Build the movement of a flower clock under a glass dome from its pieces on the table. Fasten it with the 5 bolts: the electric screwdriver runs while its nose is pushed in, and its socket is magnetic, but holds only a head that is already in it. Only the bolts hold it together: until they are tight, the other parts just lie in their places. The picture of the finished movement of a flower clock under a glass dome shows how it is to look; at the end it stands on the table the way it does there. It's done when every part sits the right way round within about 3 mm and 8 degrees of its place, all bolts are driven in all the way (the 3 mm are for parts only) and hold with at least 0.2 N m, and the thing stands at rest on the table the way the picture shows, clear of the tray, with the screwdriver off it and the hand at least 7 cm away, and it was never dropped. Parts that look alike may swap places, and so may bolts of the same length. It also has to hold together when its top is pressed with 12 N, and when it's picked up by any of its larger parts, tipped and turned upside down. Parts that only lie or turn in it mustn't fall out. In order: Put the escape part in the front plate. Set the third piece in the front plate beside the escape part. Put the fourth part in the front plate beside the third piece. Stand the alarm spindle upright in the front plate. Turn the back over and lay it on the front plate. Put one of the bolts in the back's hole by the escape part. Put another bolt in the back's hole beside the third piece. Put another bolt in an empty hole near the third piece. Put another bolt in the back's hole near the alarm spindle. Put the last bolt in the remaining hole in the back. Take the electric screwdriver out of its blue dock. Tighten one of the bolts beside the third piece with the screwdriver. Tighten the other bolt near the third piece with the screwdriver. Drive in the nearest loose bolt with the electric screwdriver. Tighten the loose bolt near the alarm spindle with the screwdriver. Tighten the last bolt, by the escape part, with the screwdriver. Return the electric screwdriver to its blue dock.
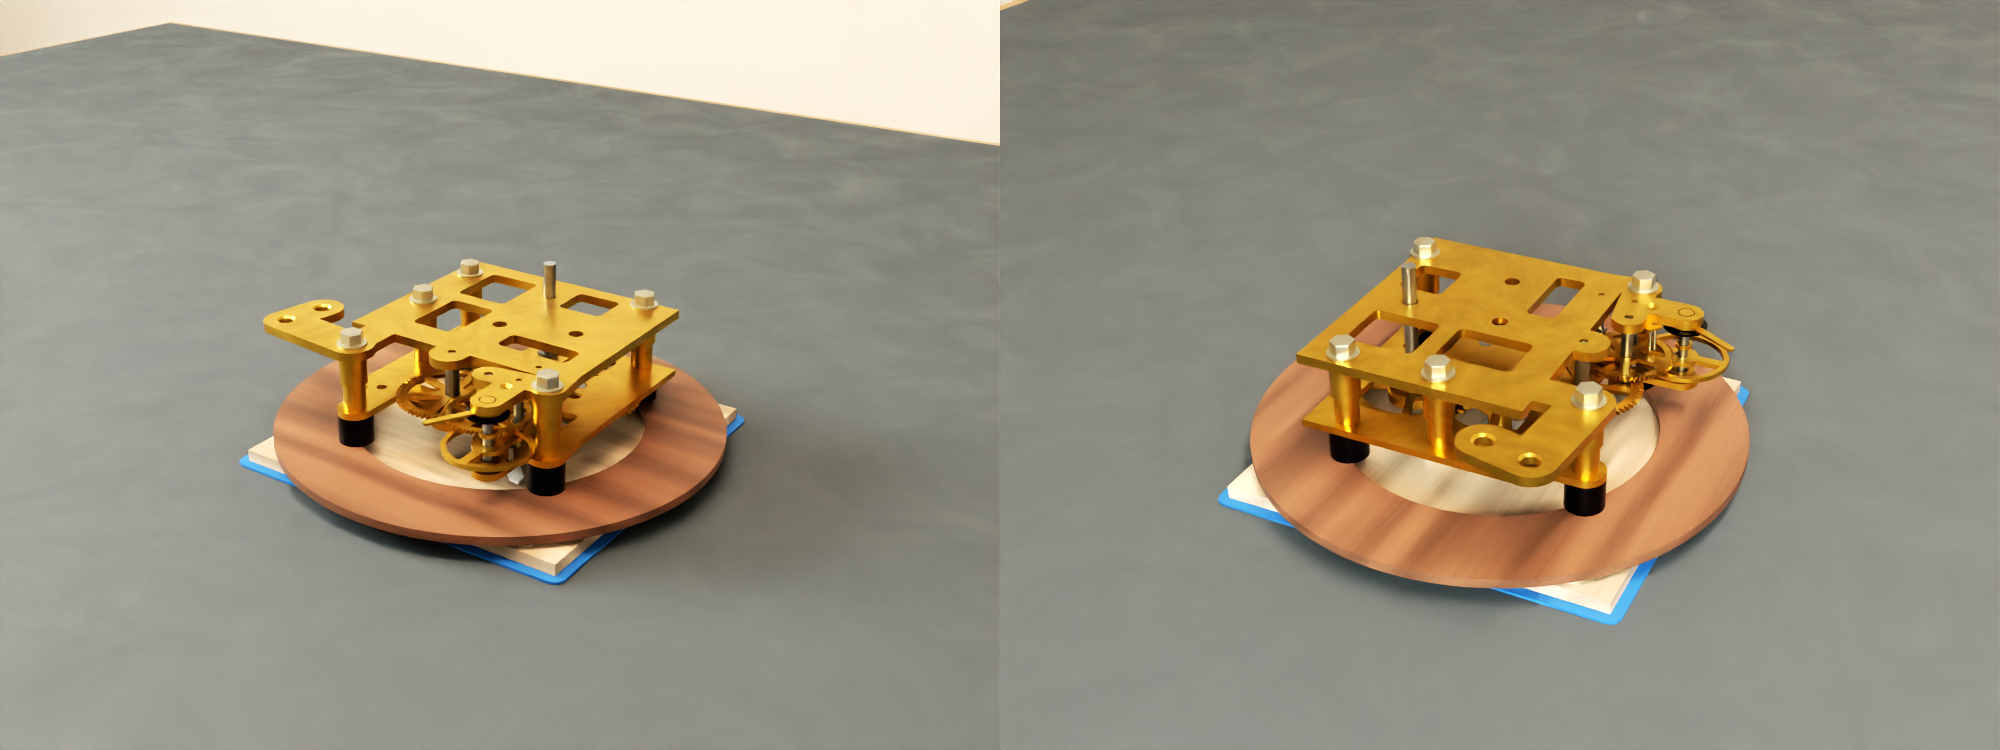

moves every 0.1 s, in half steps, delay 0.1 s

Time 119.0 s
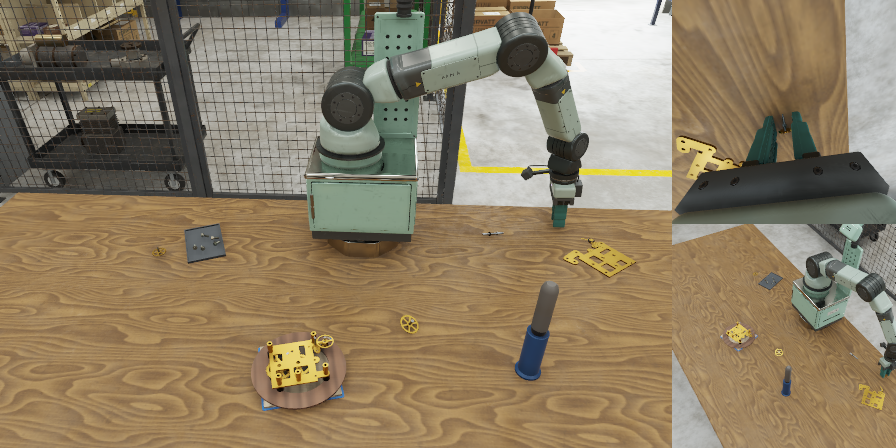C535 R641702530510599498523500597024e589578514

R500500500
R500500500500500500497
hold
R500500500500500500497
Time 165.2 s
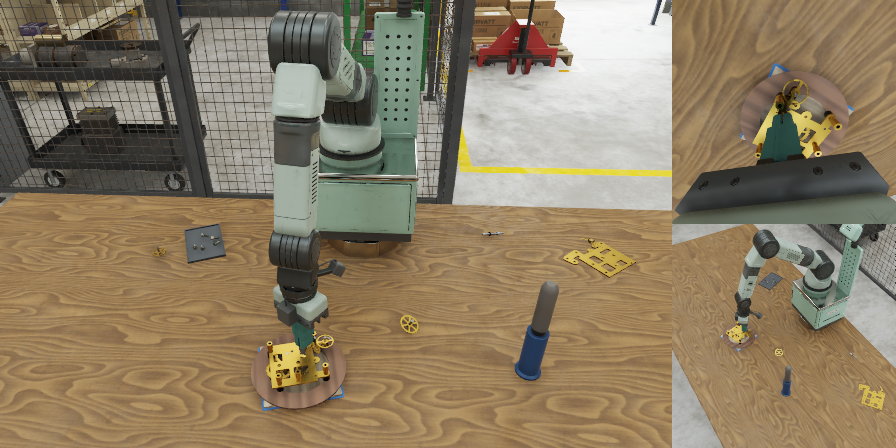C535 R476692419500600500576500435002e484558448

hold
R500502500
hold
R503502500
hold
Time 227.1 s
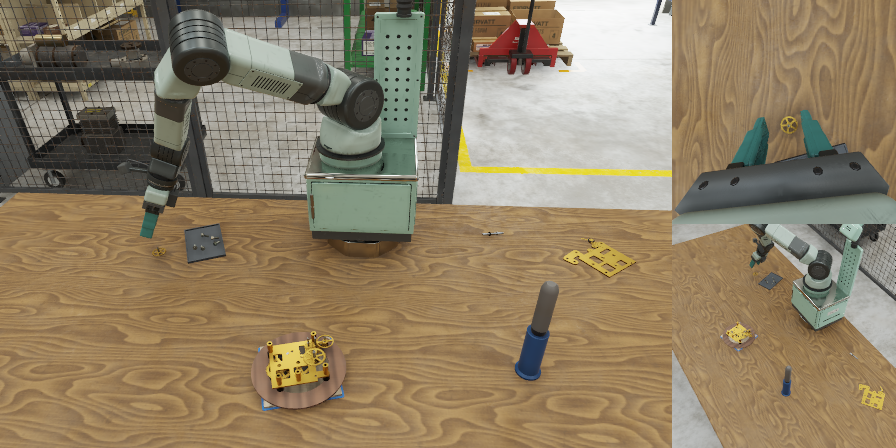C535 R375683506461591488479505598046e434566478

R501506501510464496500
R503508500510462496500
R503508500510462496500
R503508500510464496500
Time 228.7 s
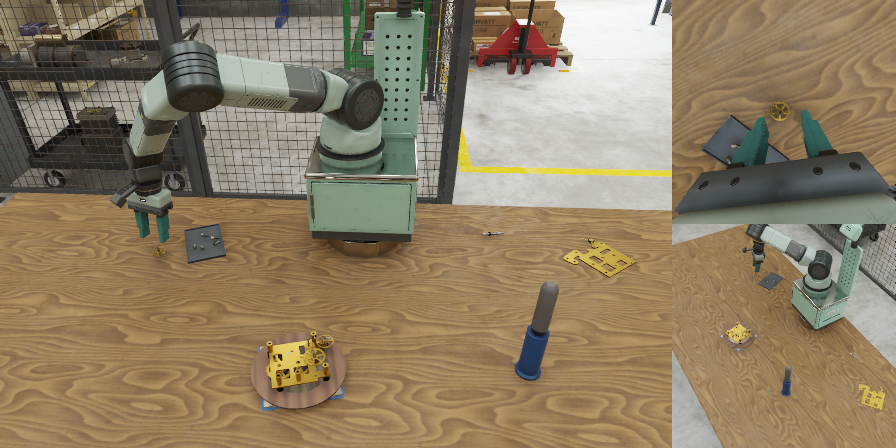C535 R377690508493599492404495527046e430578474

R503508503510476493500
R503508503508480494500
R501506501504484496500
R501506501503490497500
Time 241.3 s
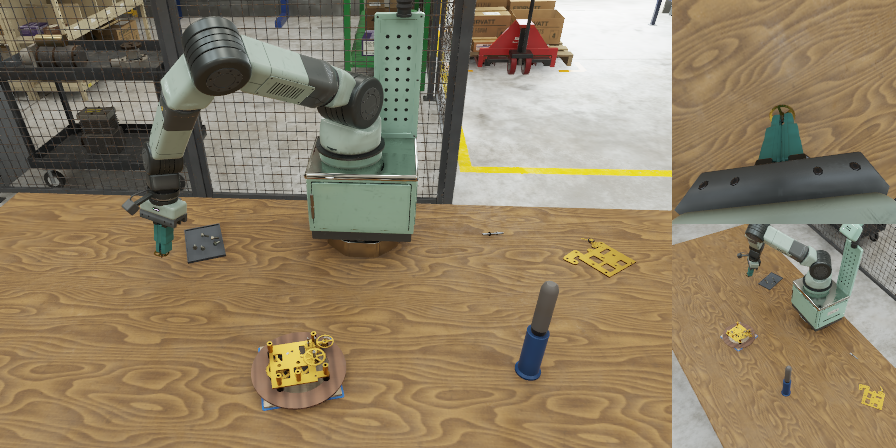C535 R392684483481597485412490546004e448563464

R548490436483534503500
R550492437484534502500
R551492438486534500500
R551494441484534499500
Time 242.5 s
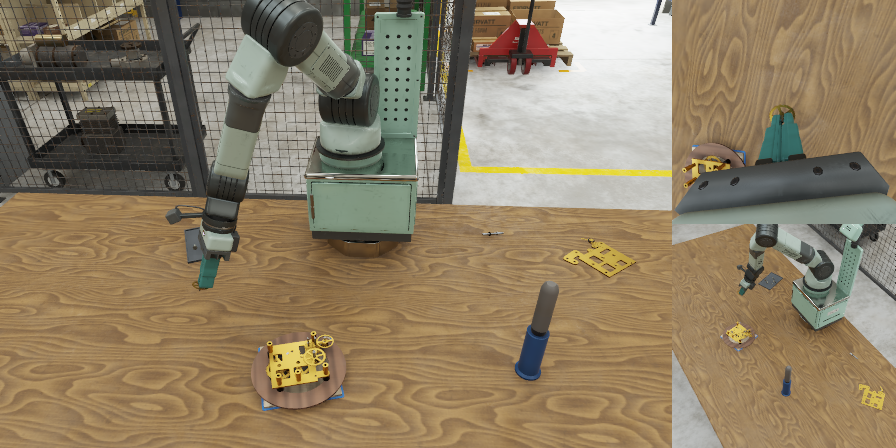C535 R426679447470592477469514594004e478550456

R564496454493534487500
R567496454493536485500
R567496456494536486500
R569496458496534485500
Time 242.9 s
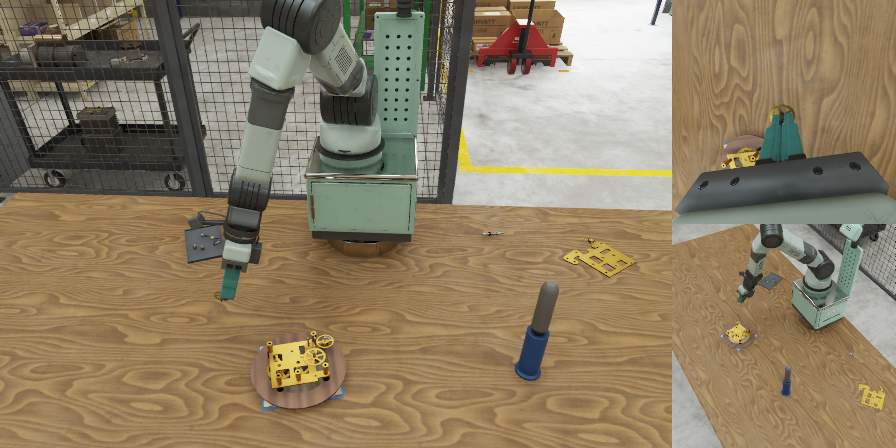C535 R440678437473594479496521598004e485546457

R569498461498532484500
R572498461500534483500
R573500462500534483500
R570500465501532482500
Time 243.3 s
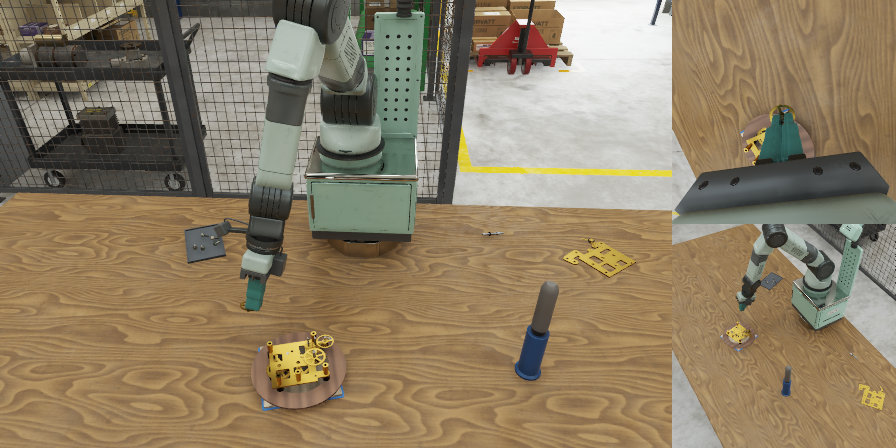C535 R455678429479596484522521595004e488544458

R574502466504534482500
R574502469507532482500
R576506470507530482500
R572510475507528482500
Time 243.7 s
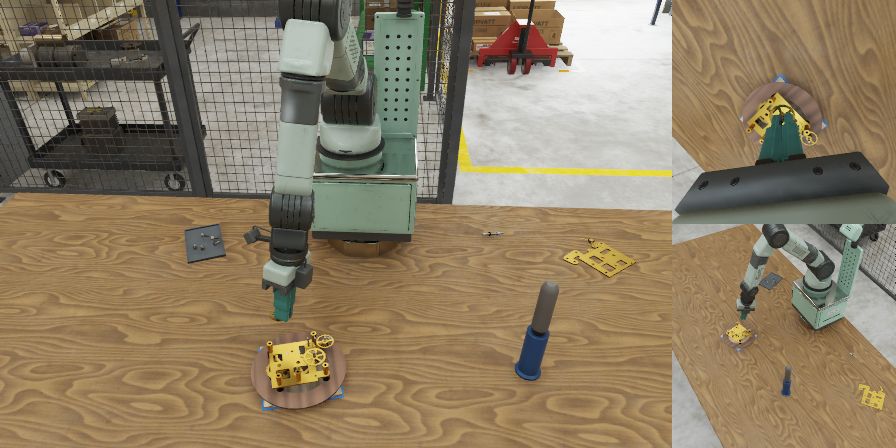C535 R470678422488599491546513588004e489545457

R562516479507526484500
R549524484508520489500
R537532488506514491500
R520532494
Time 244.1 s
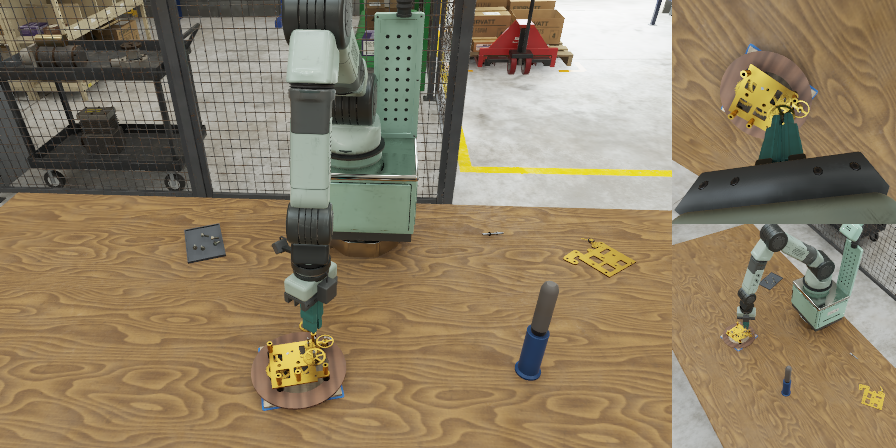C535 R482682418497600498561504579004e489550453

R506528497500502497500
R500522500
R500516500
R500510500
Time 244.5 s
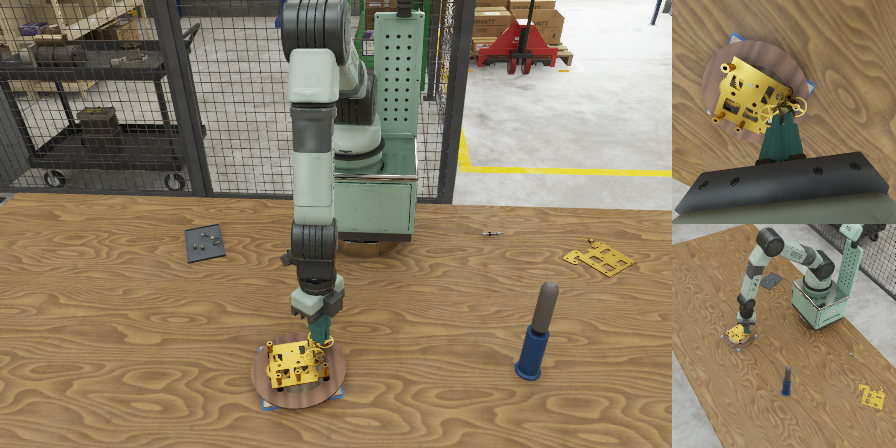C535 R484687417499600498563502578004e488553450

R499506499
hold
hold
hold
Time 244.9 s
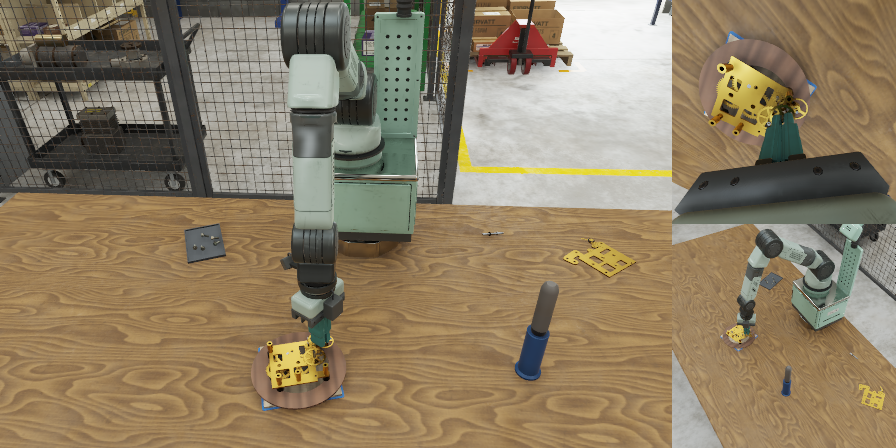C535 R484689417499600498563502578004e488555449

hold
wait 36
R500502503503500500500
R500504503504502499500
R500506500
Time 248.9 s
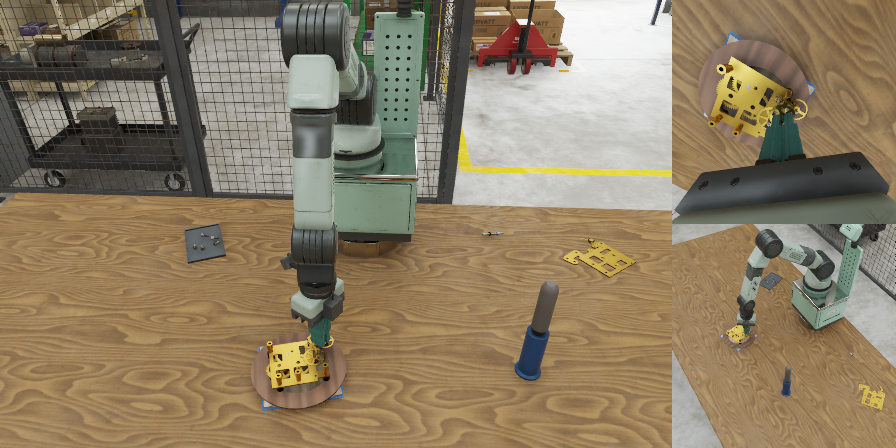C535 R484689418499600499563501578004e488555449

R500506500501500499500
R501504499
R500504500
R500504500
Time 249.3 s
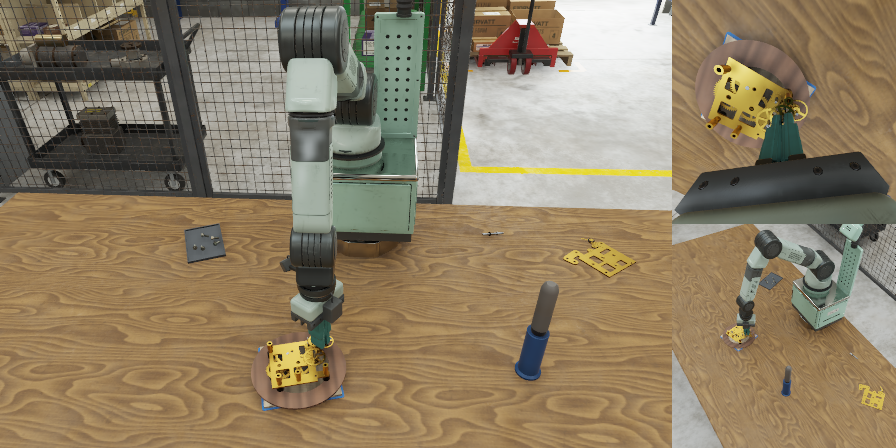C535 R484690418500600500563500578004e488556449

R500504500
R500502500
hold
R500500503
hold
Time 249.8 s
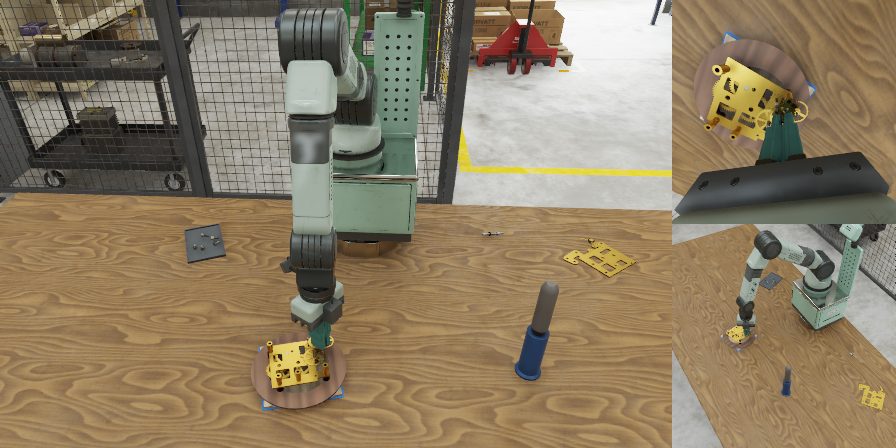C535 R484691418500600500563500578004e487556448

hold
R500502503
hold
R499502501
R499502501
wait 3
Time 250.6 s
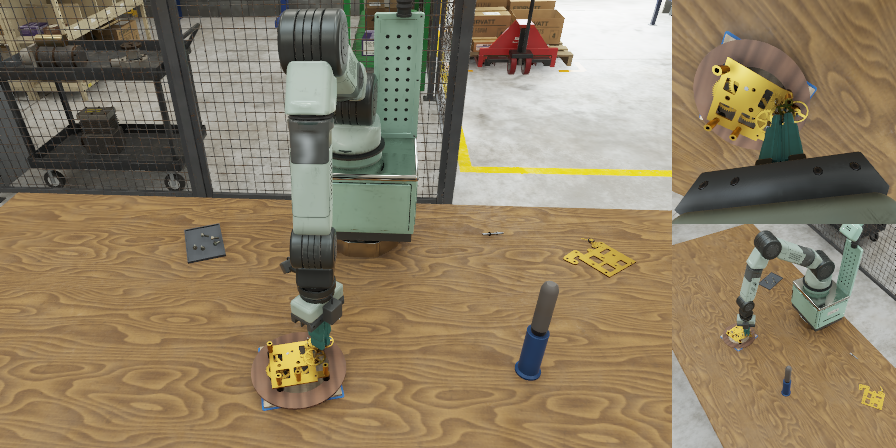C535 R484691418500600500563500578004e487557448

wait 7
R500502500
R500504500501500499500
R500504500
R499504499500500497500
R499504499
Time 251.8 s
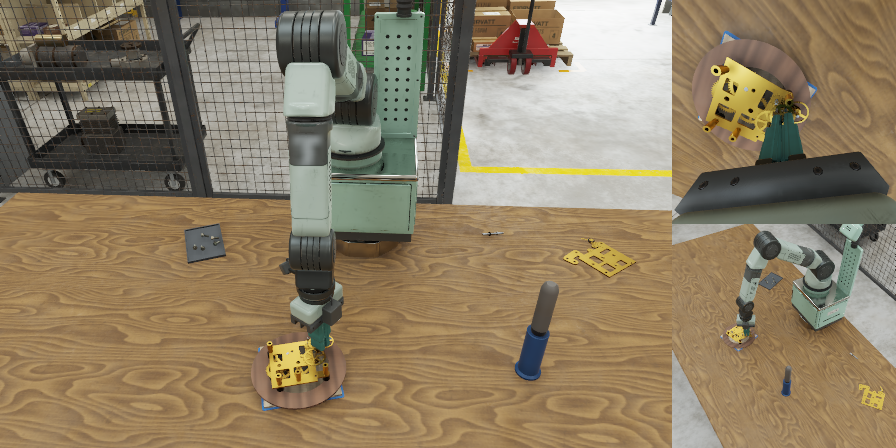C535 R484692418501600501563499578004e486557448

R499504499
R500504500
hold
R500502500
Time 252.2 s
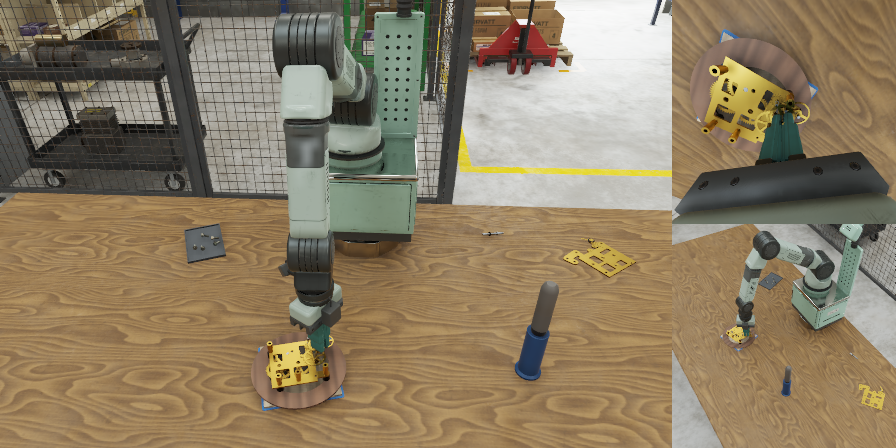C535 R484692417501600500563499578004e485558448

hold
R501502501499500501500
R503502503496500504500
R503502503494500509500
R501502501496500510500
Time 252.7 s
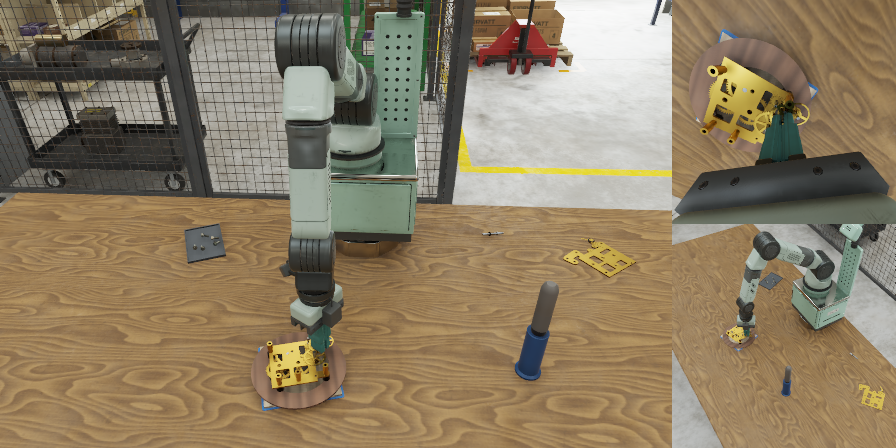C535 R484693418499600498563502578004e489558447

R501502501497500509500
R500502500497500506500
R500502500496500504500
hold
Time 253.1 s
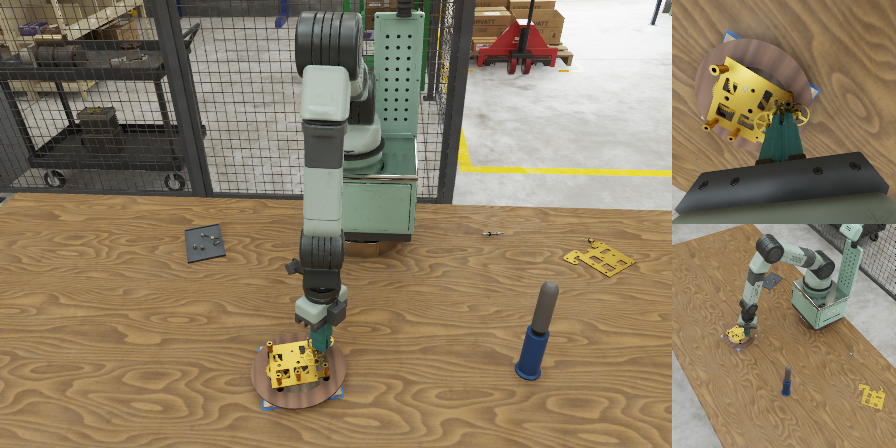C535 R484693418494600496563507578004e494558447

hold
R500504500
R500504500501500496500
R499506499506500491500
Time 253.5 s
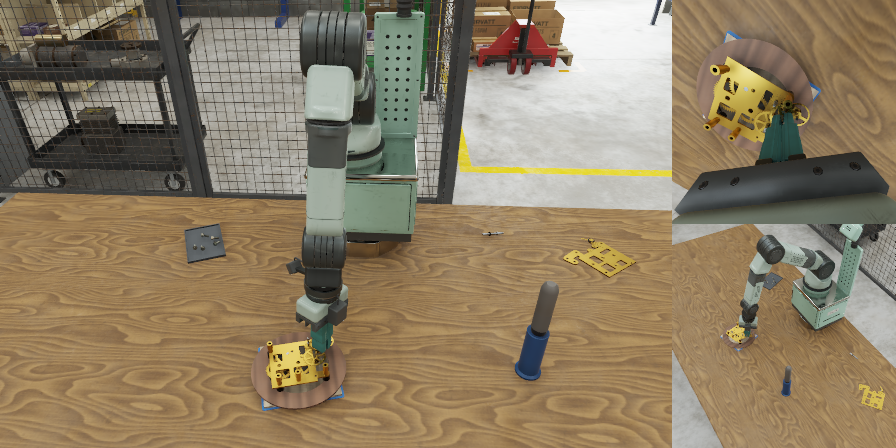C535 R484693418494600495563508578004e494557447

R499506499508500491500
R500500500499500501500
hold
hold
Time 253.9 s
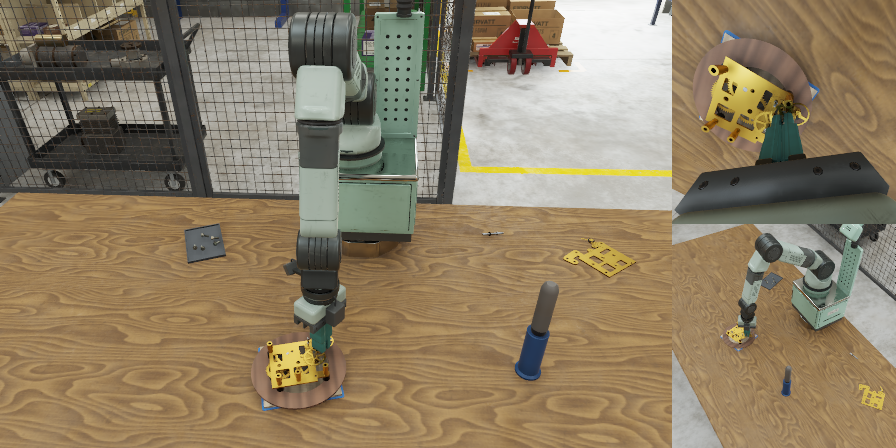C535 R484693418495600496563506578004e492557447

hold
hold
hold
hold
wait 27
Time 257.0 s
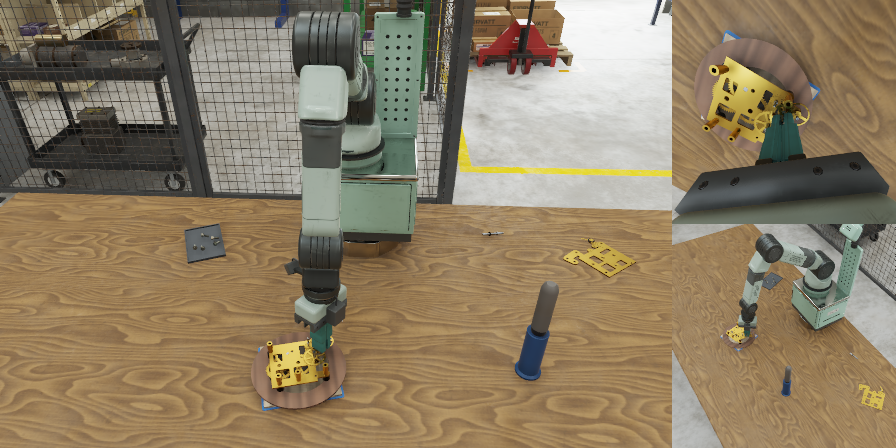C535 R484693418495600496563506578004e492557447

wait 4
R499498499
R499498499501500499500
hold
R500502500499500501500
R500502500496500504500
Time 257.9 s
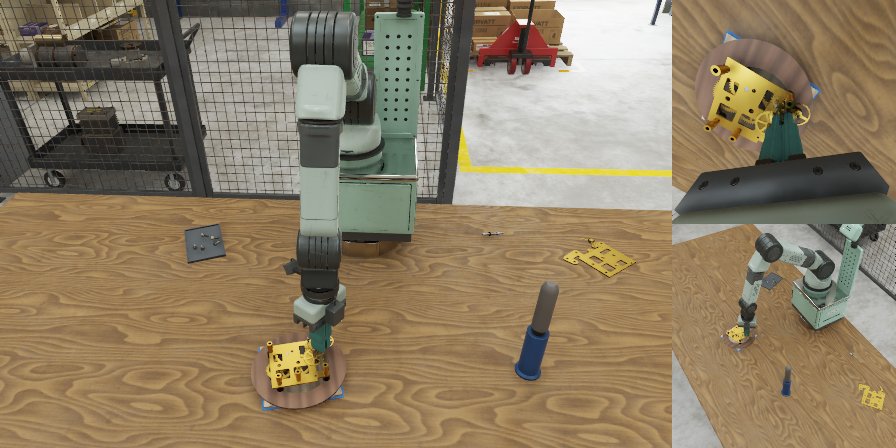C535 R484693417495600496563506577004e492557447

hold
R501500499
hold
R500502500
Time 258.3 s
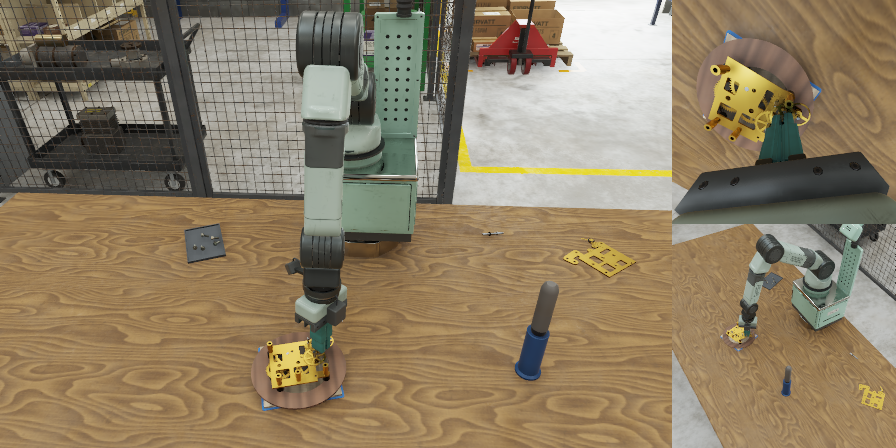C535 R484693417494600495563508577004e494557447

hold
R499502501501500499500
R499504501504500496500
R499504499506500494500
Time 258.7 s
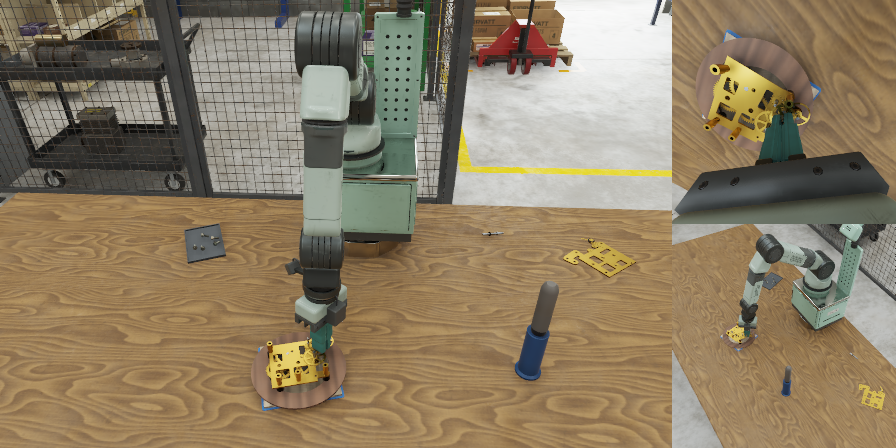C535 R484693418495600496563506577004e492558447

R499504499507500493500
R499502499507500493500
hold
hold
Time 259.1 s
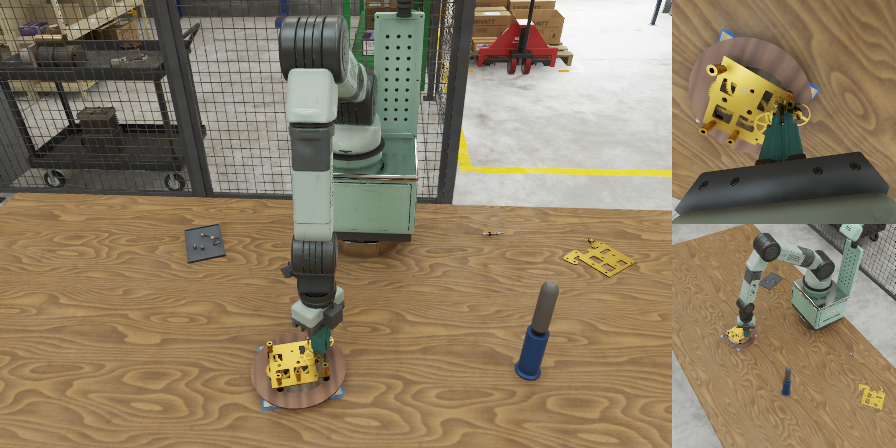C535 R484694417500600500563500578004e488559447

hold
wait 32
R500498500499500499500
hold
R499500499499500501514
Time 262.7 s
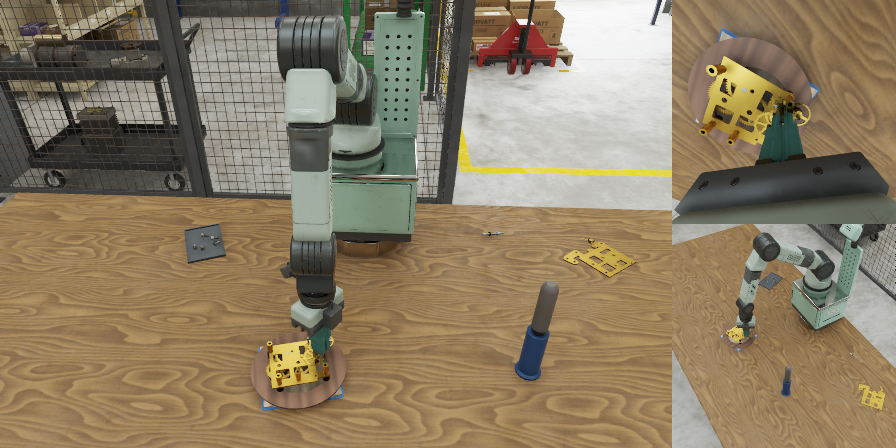C535 R484693417501600500563500577004e486559447

R499500499499500501504
hold
R501494501
R501486501
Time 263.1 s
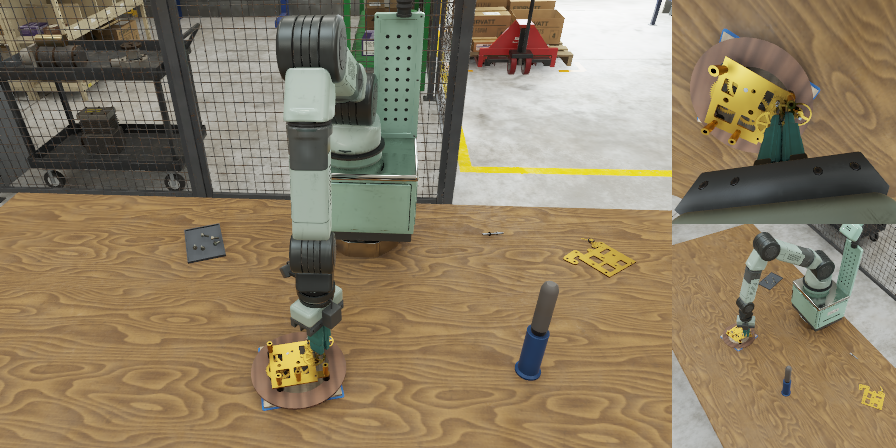C535 R484693417500600499563501577006e487558447

R500476500
R500470500
R500466500
R500468500501500499534
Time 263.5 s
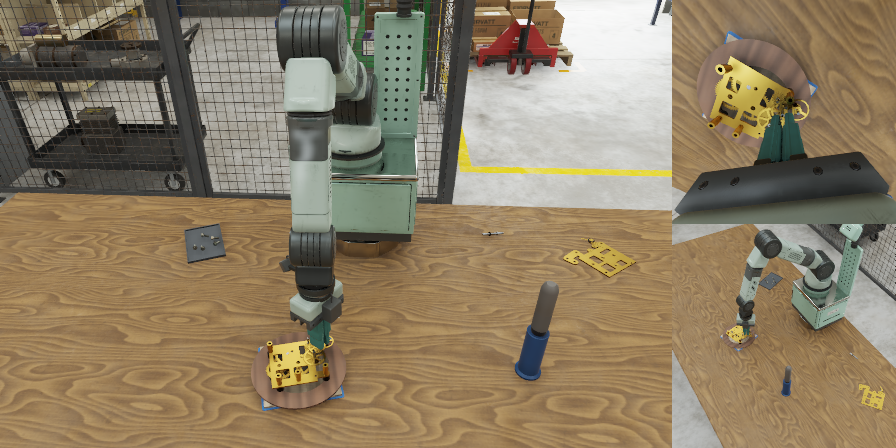C535 R484689417500600499563501578006e487555449

R500472500
R500478500
R500486500
hold
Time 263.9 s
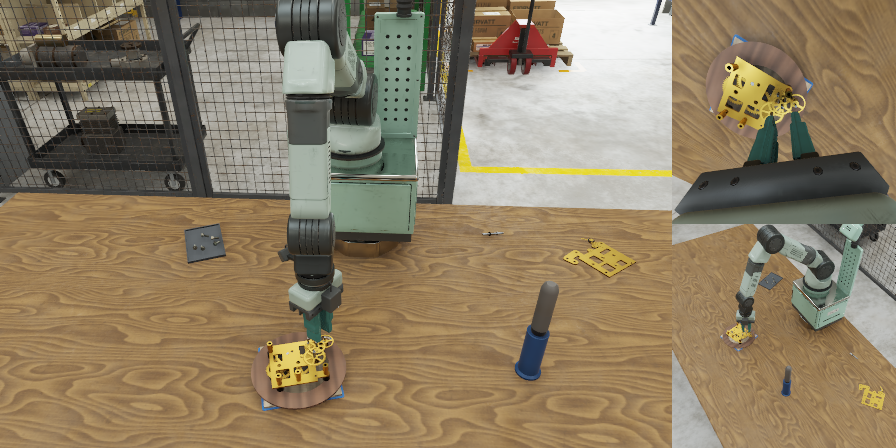C535 R484683417501600499563500578036e487550453

hold
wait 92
R500496500
R500486500
R510480504500498500500
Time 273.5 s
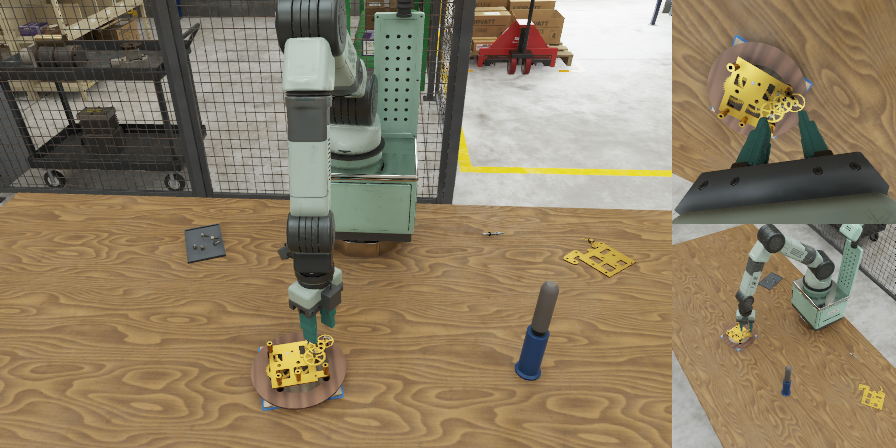C535 R484682417501600500563500578040e487549454

R527480509499496501500
R548486516500494500500
R565488519500492500500
R580494524500492500524
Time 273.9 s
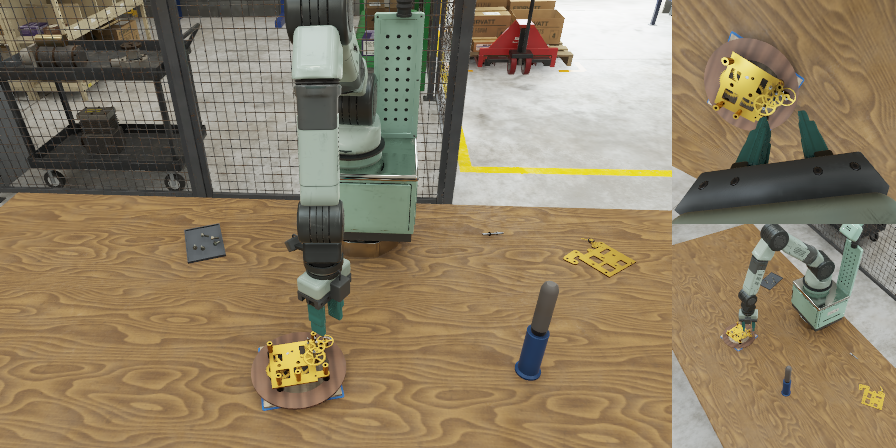C535 R491678420500600499561500579040e493546456

R591496530500490500500
R595498537500490500500
R598500542500488500500
R595500545500488500500
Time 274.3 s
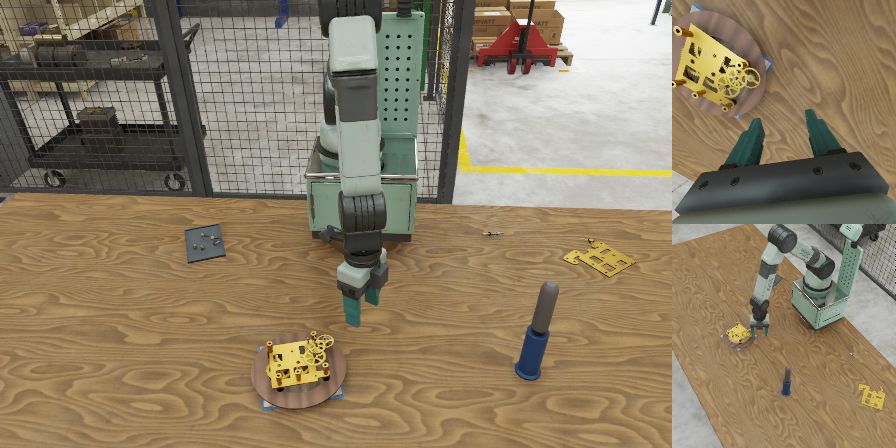C535 R510677427500600499555501584064e507543458

R594502547500488500500
R594502552501488501500
R593504556500490500500
R589504558501490499500
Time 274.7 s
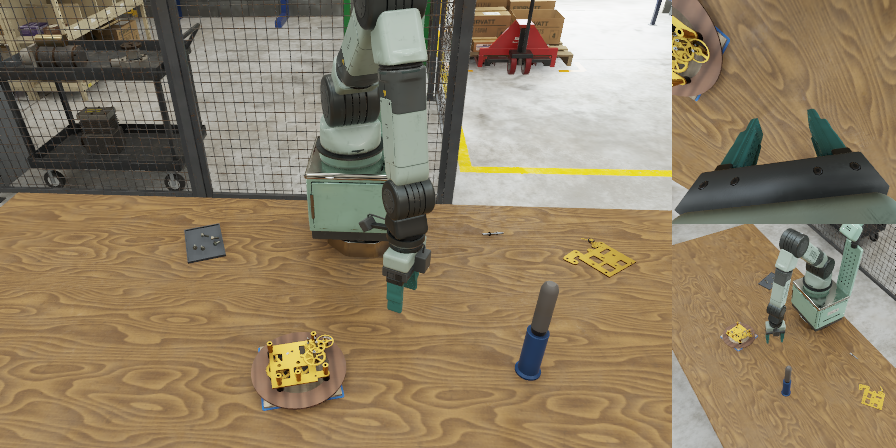C535 R529678437499600499547501588064e523542463

R589504561501488499500
R586504564500488500500
R583506569500488500500
R579506568500488500500
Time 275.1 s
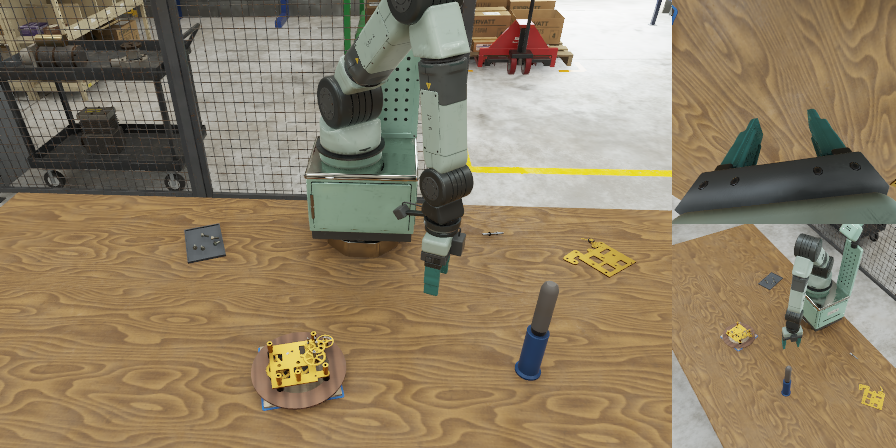C535 R548679450499600499540501592064e537541470

R578506572501488499500
R576508577501490499500
R571508577500490500500
R569508581500488500500
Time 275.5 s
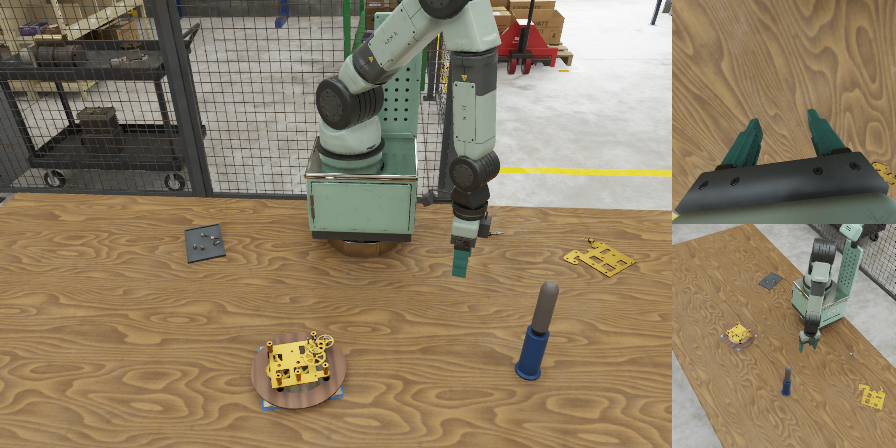C535 R564680465500600499533501594064e551542481

R566508581500488500500
R568510585500488500500
R565510588500488500500
R559510585501490499500
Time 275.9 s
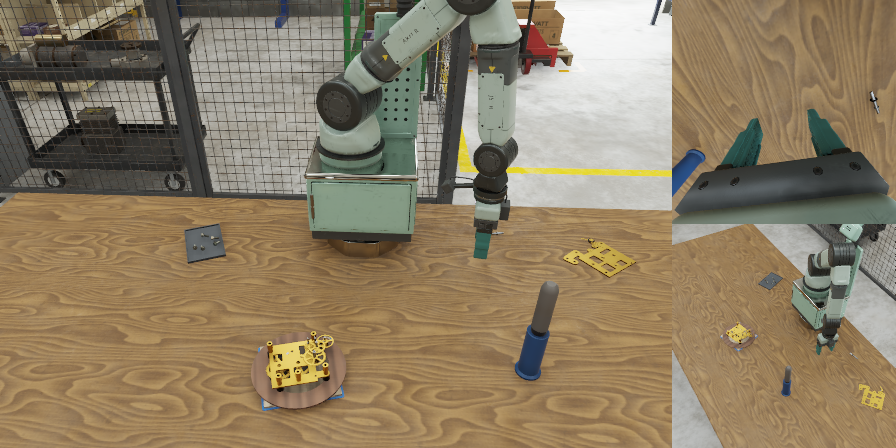C535 R577682482499600499524501597064e562544495

R558512592501490499500
R552514593500488500500
R548516591500488500500
R538518581500490500500
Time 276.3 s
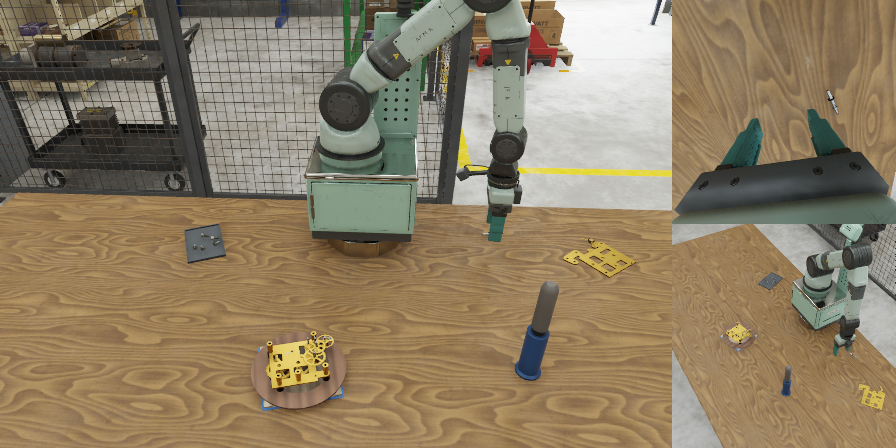C535 R588684499500600499518501598064e568546507

R534518574500492500500
R525520560501494501500
R519524544503494500500
R512524528501496499500
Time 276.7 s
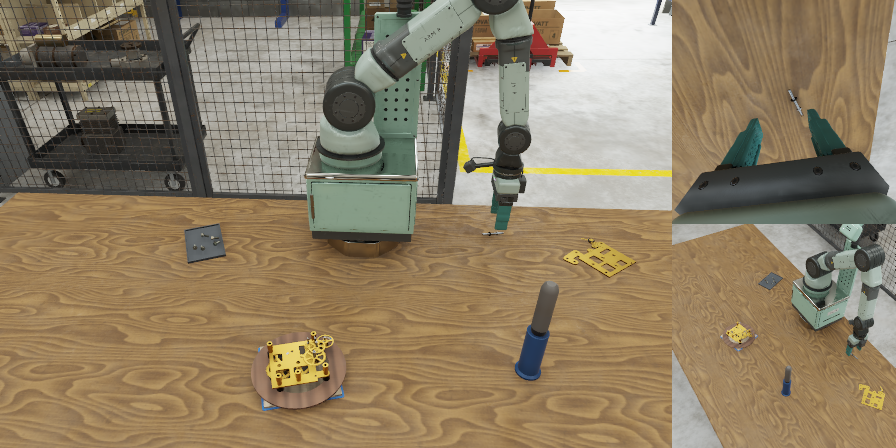C535 R595689516499600499511501599064e575552520

R506522514
R501518504
R501514501
R501508499
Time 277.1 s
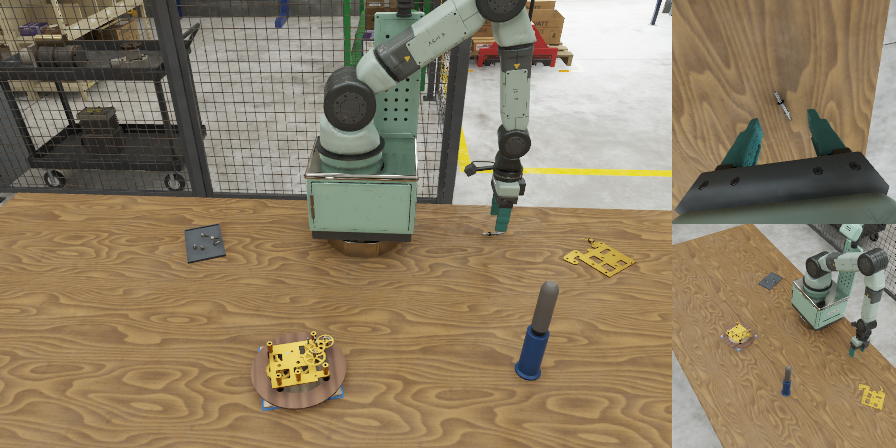C535 R596693519499600500510500600064e577555521

R500504500
hold
hold
hold
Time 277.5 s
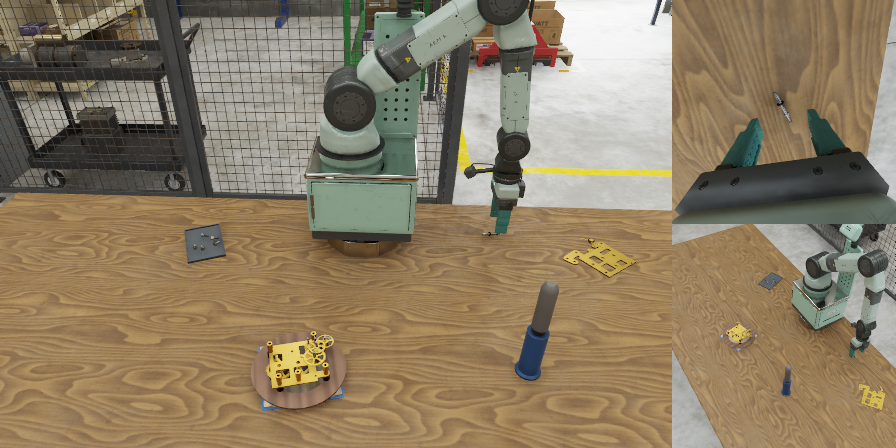C535 R596694519500600500510500600064e578556521

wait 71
R500500500500502500500
R500500500500504497500
R501500499500508494500
R501498499500514492500
R501498499500518489500
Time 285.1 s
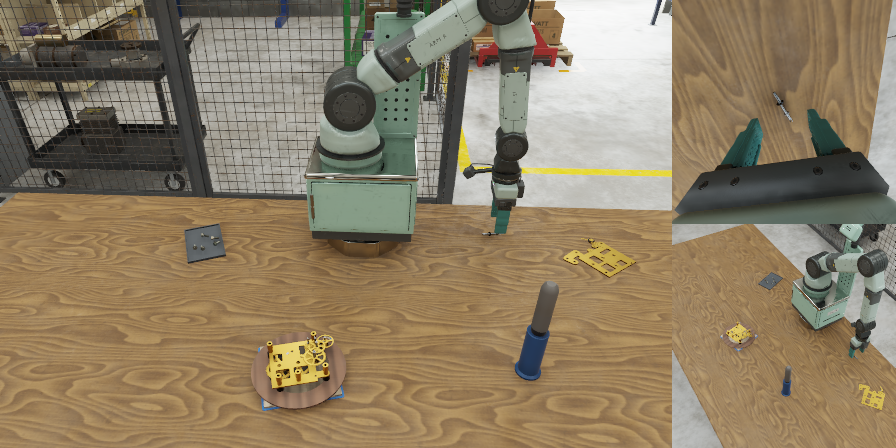C535 R597694518503600500516500599064e577555521

R501498499501522487500
R501498499500526486500
R500498497497530483500
R501498496497532480500
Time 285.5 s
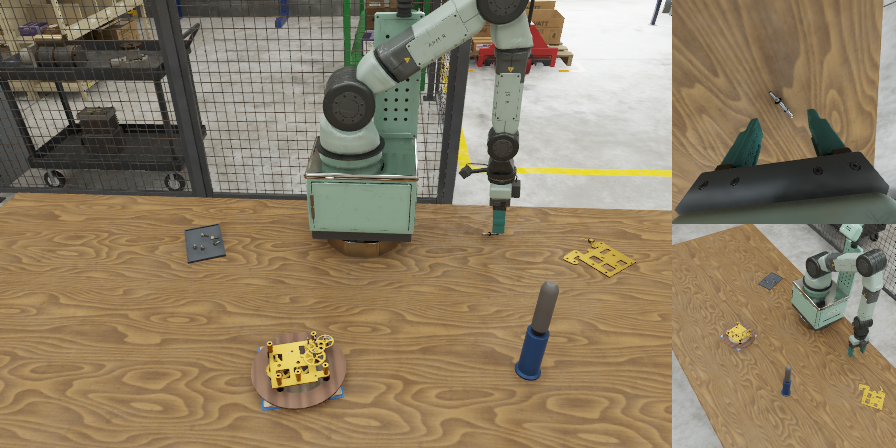C535 R597693518512599498531498595064e577555519

R501498496498532482500e500502489
R501498496497534483500
R500498494496534485482
R500498494494534486500
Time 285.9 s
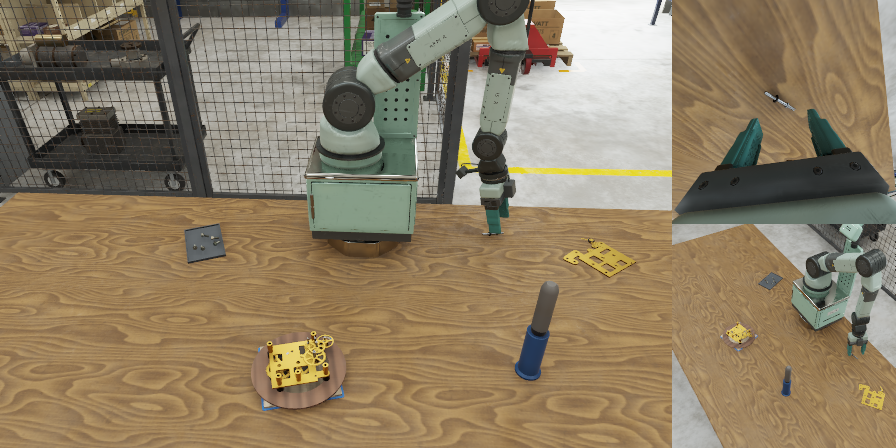C535 R597693517524597490555494583064e577555519

R500500494493534485500
R500500494493534485500
R498498493493534487500e506508520
R498496493491536489500
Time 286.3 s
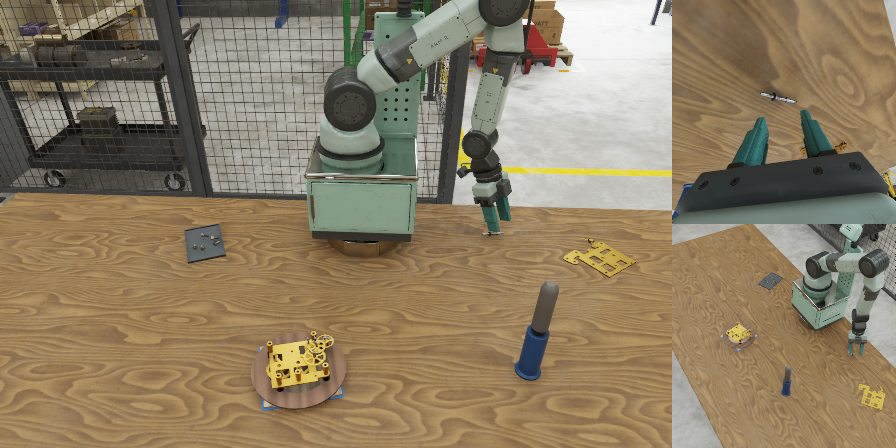C535 R597693515530593479573492568046e578557523

R497498494491536489500
R497498494491536489500
R496498493491536492500
R496498493490536493500
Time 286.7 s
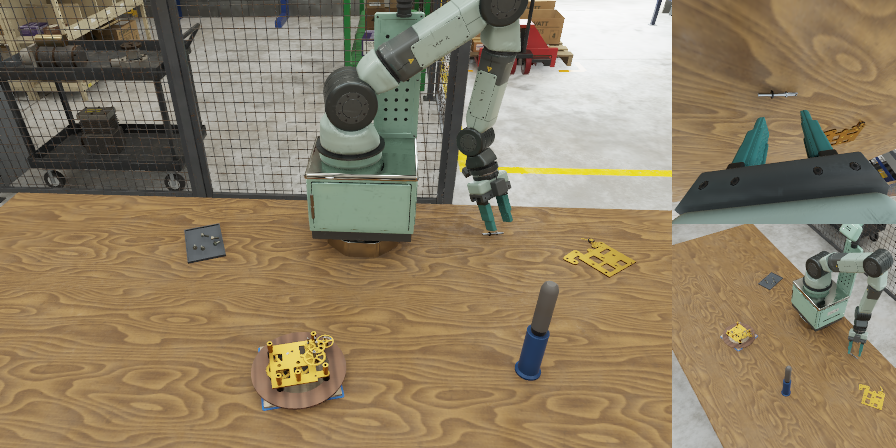C535 R597692514529589465588489547046e579558531

R497498494490534493500e502510532
R497498494490536493500e504510515
R494498494490536496500e506510500
R493498493490538499500
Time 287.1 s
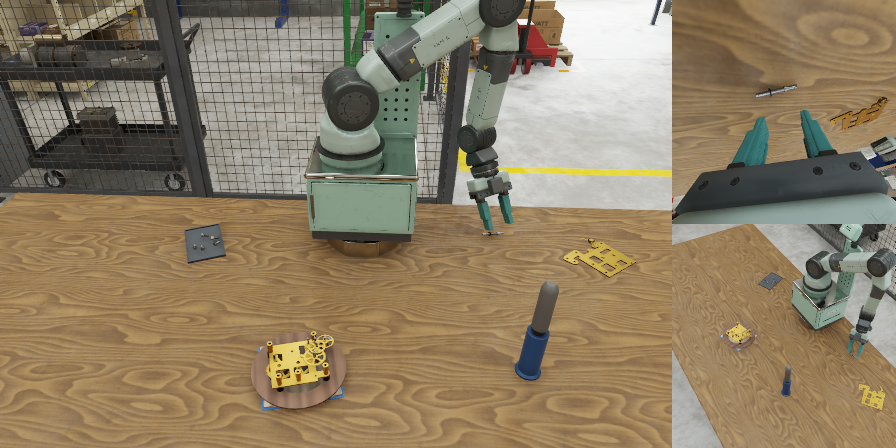C535 R596692513523585452596488524046e580560535

R491498494490536499500e508512497
R491498494492536500500
R491498494492538500500
R491498494492538503500
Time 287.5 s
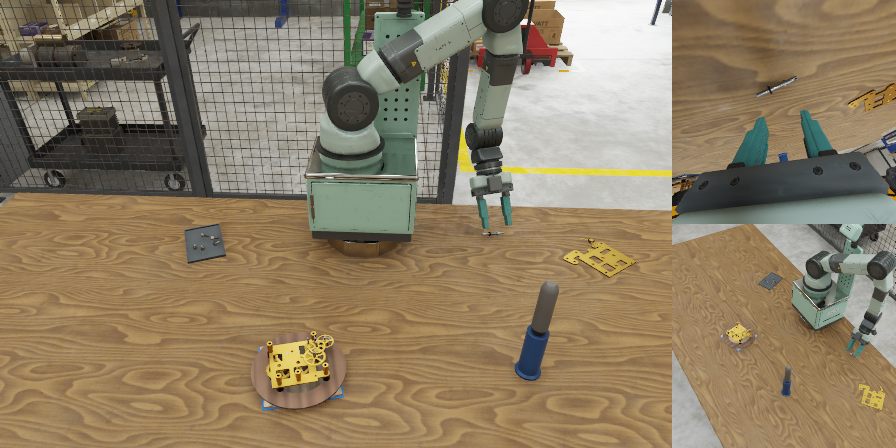C535 R594691512510582444599488501046e581562534

R490500496492536503500
R490500496493536504500
R491498497493536507500
R490498499493538507500
